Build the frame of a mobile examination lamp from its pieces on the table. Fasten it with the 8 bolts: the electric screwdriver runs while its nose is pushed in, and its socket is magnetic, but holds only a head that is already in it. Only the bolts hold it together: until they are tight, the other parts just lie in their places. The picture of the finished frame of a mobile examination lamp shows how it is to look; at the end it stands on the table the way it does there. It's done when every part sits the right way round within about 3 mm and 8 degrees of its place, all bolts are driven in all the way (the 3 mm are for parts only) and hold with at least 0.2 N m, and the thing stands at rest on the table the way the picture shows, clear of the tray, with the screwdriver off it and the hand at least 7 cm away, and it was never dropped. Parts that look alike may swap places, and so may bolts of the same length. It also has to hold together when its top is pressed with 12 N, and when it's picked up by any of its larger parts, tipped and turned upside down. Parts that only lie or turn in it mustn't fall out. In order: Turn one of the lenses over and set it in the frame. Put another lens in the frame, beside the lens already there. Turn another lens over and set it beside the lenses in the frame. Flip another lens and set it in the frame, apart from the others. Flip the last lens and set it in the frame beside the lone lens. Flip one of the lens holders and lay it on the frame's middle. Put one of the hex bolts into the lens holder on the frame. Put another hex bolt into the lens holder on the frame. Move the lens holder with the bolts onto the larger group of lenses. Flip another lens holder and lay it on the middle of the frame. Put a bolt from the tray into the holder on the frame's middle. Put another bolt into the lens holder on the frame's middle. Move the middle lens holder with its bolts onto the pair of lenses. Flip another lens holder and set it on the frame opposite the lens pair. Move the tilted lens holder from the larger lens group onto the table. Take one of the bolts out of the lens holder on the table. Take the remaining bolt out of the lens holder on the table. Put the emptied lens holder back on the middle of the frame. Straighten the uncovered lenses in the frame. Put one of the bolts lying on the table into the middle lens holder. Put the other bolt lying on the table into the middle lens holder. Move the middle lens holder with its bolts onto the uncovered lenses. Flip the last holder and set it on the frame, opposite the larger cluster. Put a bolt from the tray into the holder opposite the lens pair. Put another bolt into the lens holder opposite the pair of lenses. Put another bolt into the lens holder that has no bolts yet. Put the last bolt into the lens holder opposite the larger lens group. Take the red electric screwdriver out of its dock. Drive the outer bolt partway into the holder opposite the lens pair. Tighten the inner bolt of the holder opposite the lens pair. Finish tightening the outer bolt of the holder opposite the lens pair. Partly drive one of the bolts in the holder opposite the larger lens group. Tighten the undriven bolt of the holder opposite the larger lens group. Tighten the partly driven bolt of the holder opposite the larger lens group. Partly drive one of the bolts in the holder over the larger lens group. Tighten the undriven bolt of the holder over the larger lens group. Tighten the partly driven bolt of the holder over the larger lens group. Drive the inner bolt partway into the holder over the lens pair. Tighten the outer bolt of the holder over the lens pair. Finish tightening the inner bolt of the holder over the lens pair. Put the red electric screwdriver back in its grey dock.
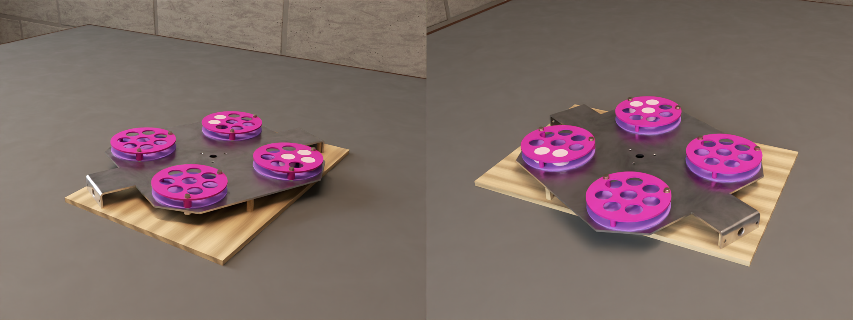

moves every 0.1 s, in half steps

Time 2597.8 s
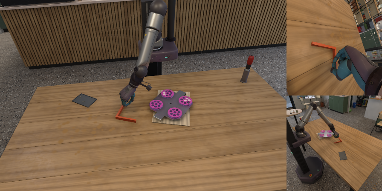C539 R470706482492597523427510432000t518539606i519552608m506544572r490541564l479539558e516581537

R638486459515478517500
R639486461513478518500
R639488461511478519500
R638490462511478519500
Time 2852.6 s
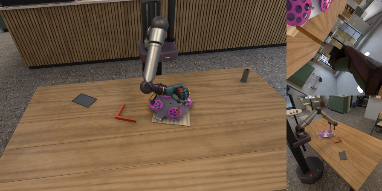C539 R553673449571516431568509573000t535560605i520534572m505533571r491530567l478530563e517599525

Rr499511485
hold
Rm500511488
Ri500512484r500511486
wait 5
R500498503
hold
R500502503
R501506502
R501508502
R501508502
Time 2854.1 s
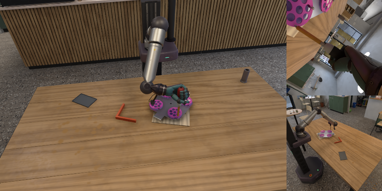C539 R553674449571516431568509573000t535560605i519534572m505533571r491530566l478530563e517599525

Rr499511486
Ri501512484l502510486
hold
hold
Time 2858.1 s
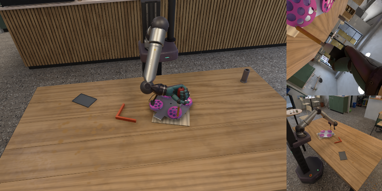C539 R554674449571516432568510573000t535560605i520534572m506533571r491530566l478530563e517599525

R500486503m500511488
hold
Ri500512484l501510486
hold
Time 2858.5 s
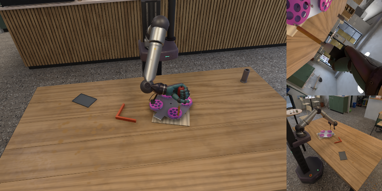C539 R554672449571516431568509573000t535560605i520534572m506533571r491530566l478530563e518598524

hold
hold
Rl501510485
hold
hold
hold
hold
hold
hold
hold
Rm499511488
Rl502510485
hold
hold
hold
Rm500511488
hold
hold
hold
Rl501510486
hold
hold
hold
Rm501511488
hold
hold
hold
hold
hold
Rm500511488
hold
hold
hold
hold
hold
hold
hold
hold
Rm499511488
hold
hold
hold
hold
Rr499511487
Rm500511488
hold
hold
hold
hold
hold
hold
Rm501511488r499511486
hold
hold
hold
hold
Rm500511488
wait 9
Rm499511488
hold
hold
hold
Rm500511488
hold
hold
hold
hold
hold
Rr500510485
hold
hold
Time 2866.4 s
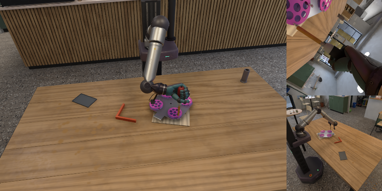C539 R554672449571516431568509573000t535560605i519534572m506533571r491530566l478530563e518598524

hold
Rm501511488
hold
Rr499511486
hold
Rm500511488
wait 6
R500496503
R499496506
hold
Rm499511488
hold
R500498503
hold
hold
Rm500511488
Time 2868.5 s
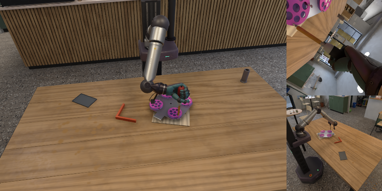C539 R554672450571516431568509573000t535560605i519534572m506533571r491530566l478530563e518597525

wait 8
Rm501511488
hold
hold
Rr498511486
Rm500511488
hold
hold
Rr499511486
Ri500511483
hold
hold
hold
hold
hold
Ri500512484r500511487
hold
hold
R498500501m499511488
R498506501r499511486
R498514501e502518499
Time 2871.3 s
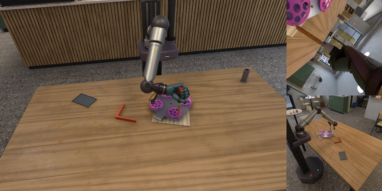C539 R554673450571516431568509573000t535560605i519534572m505533571r491530566l478530563e518598524

R498514501
Rm500511488
R500506503
hold
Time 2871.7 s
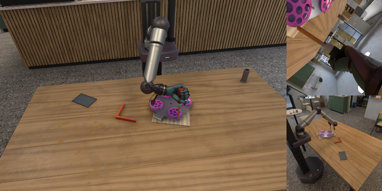C539 R554674450571516431568509573000t535560605i519534572m505533571r491530566l478530563e518599525

hold
hold
hold
hold
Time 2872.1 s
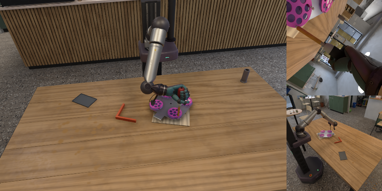C539 R554674449571516431568509573000t535560605i519534572m505533571r491530566l478530563e518599525

hold
Rm501511488
hold
hold
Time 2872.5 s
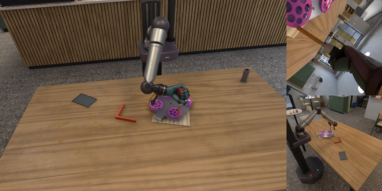C539 R554674449571516431568509573000t535560605i519534572m506533571r491530566l478530563e518599525

hold
hold
hold
Rm500511488
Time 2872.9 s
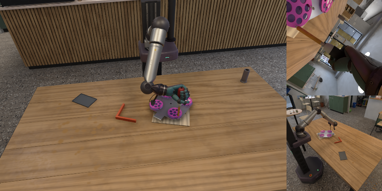C539 R554674449571516431568509573000t535560605i519534572m506533571r491530566l478530563e518599525

hold
hold
hold
hold
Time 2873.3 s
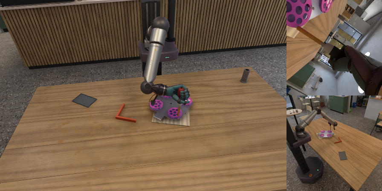C539 R554674450571516431568509573000t535560605i519534572m506533571r491530566l478530563e518599525

hold
hold
hold
hold
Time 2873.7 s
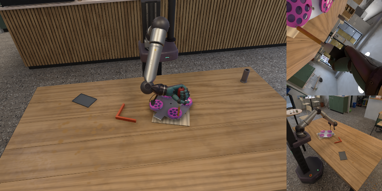C539 R554674450571516431568509573000t535560605i519534572m506533571r491530566l478530563e518599525

hold
hold
Ri500512485
hold
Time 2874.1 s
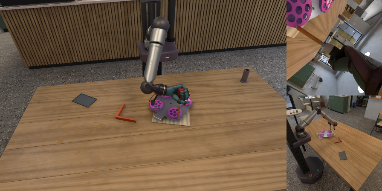C539 R554674450571516431568509573000t535560605i519534572m506533571r491530566l478530563e518599525

hold
Rt499503498
hold
hold
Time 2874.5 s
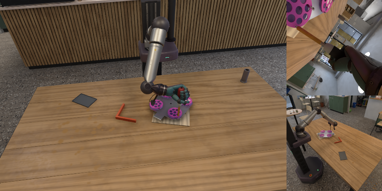C539 R554674450571516431568509573000t535560604i519535573m506533571r491530566l478530563e518599525

hold
Ri501512484
hold
hold
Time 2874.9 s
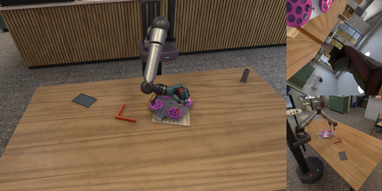C539 R554674449571516431568509573000t535560604i520535572m506533571r491530566l478530563e518599525

R497504502
hold
R497506502
R498506501
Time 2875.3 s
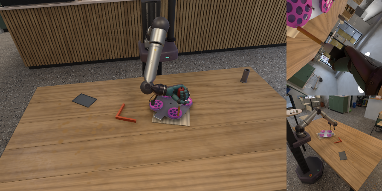C539 R554674449571516432568509573000t535560604i520535572m506533571r491530566l478530563e518599525

R498506501m499511488
R498506501i500512484
R498506501
R498508501m500511488
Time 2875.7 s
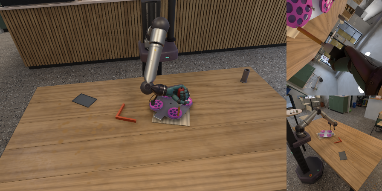C539 R554675449571517432568509573000t535560604i519535572m505533571r491530566l478530563e518600524

hold
hold
hold
hold
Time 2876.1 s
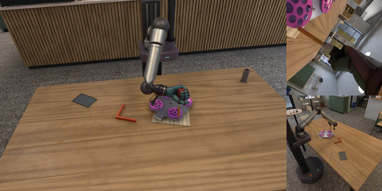C539 R554675449571517432568508573000t535560604i519535572m505533571r491530566l478530563e518600524

Rr499510485
hold
hold
Rm501511488
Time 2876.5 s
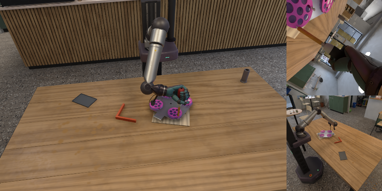C539 R554675449571517432568508573000t535560604i519535572m505533571r491530566l478530563e518600524

hold
hold
hold
Rr499511486
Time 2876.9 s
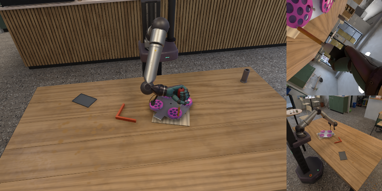C539 R554675449571517432568508573000t535560604i519535572m506533571r491530566l478530563e518600524

hold
hold
Rm500511488
hold
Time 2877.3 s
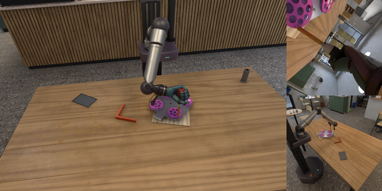C539 R554675449571517432568508573000t535560604i519535572m506533571r491530566l478530563e518600524

hold
hold
hold
hold
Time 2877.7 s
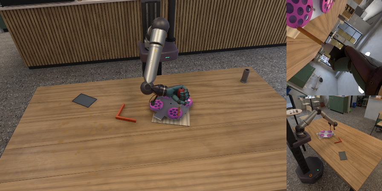C539 R554675449571517432568508573000t535560604i519535572m506533571r491530566l478530563e518600524

hold
hold
hold
hold
